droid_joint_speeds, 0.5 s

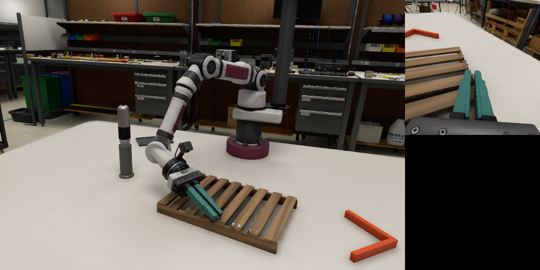R joints 24 73 75 61 82 13, 548 4 48, 49 80 -34, 85 -53 -3, 6. Camera 1126 136 428, -91 -27 -31, -29 96 3

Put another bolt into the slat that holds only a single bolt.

[0.00, 0.02, -0.01, 0.00, 0.00, -0.01, 0.85]
